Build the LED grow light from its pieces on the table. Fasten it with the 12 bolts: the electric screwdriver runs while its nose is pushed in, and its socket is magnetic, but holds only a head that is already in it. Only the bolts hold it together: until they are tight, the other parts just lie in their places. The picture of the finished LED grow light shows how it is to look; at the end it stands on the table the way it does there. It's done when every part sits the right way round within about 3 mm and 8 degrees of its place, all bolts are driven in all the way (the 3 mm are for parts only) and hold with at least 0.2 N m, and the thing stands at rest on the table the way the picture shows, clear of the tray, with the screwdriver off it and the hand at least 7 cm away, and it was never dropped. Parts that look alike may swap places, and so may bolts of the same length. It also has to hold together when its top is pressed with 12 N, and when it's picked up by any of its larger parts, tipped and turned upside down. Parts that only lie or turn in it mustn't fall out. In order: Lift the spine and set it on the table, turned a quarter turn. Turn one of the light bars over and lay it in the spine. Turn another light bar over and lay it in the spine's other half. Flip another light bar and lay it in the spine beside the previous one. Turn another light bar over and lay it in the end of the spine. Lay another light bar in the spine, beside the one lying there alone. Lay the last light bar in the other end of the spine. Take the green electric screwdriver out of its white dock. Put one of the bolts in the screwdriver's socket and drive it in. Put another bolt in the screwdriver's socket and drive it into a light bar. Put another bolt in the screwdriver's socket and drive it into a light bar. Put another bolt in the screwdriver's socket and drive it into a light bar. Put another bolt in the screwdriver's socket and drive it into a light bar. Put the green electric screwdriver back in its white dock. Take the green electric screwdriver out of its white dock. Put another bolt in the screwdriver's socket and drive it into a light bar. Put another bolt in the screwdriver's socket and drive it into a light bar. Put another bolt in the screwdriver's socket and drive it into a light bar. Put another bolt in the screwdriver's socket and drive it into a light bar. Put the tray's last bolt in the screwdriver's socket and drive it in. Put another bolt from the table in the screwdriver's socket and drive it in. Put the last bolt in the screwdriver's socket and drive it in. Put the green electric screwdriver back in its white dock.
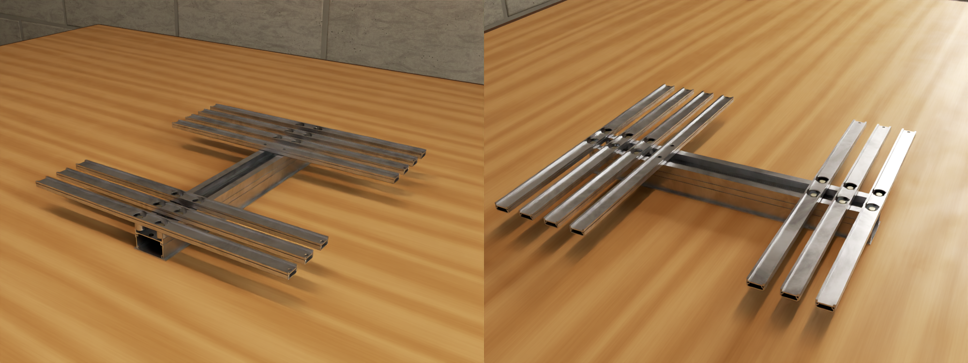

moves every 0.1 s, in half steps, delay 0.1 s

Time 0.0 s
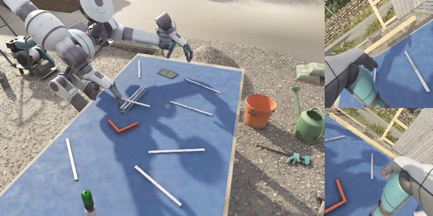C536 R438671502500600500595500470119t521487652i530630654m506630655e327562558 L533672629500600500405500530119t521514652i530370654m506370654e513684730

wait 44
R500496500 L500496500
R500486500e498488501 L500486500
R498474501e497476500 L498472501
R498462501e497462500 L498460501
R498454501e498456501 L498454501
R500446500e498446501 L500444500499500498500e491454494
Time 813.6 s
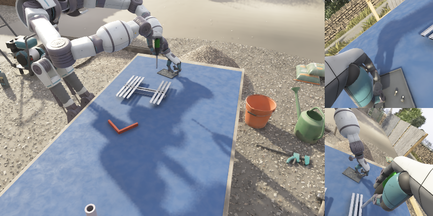C536 R496658623512599512559483579017t524540653i533575654m508580655e384623531 L530736697503600499409503541000t524456633i527427635m509446593e447628792

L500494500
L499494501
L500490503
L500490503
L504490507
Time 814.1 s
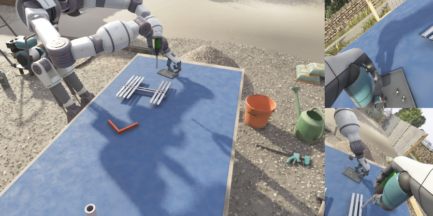C536 R496658623512599512559483579017t524540653i533575654m508580655e384623531 L530734697503600499409503541000t524456633i527427635m509446593e446627793

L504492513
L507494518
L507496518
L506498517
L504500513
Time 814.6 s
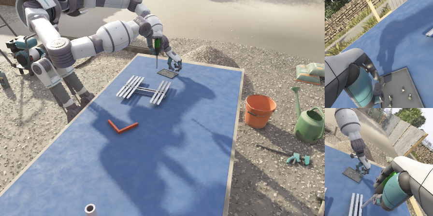C536 R496658623512599512559483579017t524540653i533575654m508580655e384623531 L532733701503600499409503541000t524456633i527427635m509446593e445626795

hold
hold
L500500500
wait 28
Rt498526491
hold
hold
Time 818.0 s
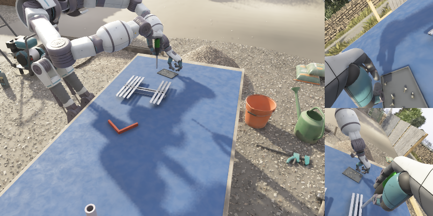C536 R496658623512599512559483579017t523540653i533575654m508580655e384623531 L532733702503600499409503541000t524456633i527427635m509446593e445626795

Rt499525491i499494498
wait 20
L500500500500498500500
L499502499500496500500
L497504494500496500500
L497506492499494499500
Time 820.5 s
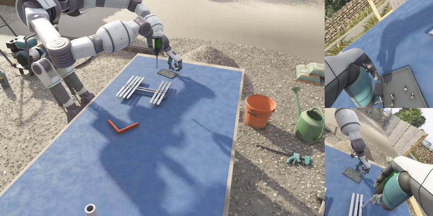C536 R496658623512599512559483579017t523540653i533575654m508580655e384623531 L532734701503600499408503539000t524456633i527427635m509446593e445627795

L498508490499492499500
L497510492500492500500
L498508493500492500500e505504491
L498508493500492500500
L497508492500494500500
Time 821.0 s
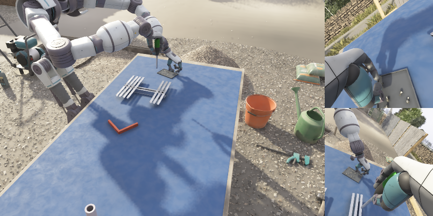C536 R496658623512599512559483579017t523540653i533575654m508580655e384623531 L532736699503600498406504533000t524456633i527427635m509446593e446629793

L497508492500496500500
L499510496
L499512499
L499508501
L499504501
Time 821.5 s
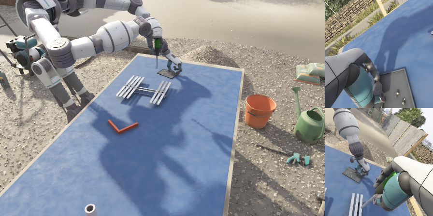C536 R496658623512599512559483579017t523540653i533575654m508580655e384623531 L531738698503600499405504531000t524456633i527427635m509446593e446631792

L501502501
L500504500
L500504500
L500504500
hold
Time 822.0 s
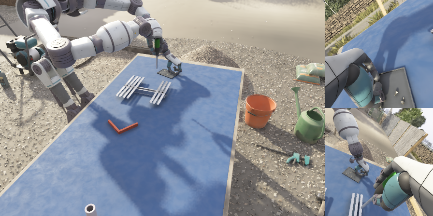C536 R496658623512599512559483579017t523540653i533575654m508580655e384623531 L531739698503600499405504531000t524456633i527427635m509446593e446632792

L500504500
L500506500i500500501
L500500500
hold
Li500499501
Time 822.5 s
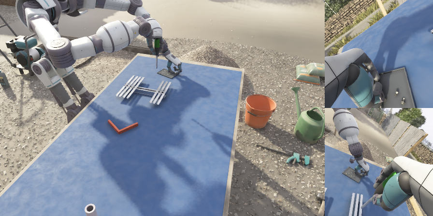C536 R496658623512599512559483579017t523540653i533575654m508580655e384623531 L531739698504600498405504531000t524456633i527428635m509446593e446632792

hold
hold
hold
Li499499500
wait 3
Li499499501
L500502500
L500504500t500497500i500502500
Lt500495500i501505500
hold
Lt500496500i500504500
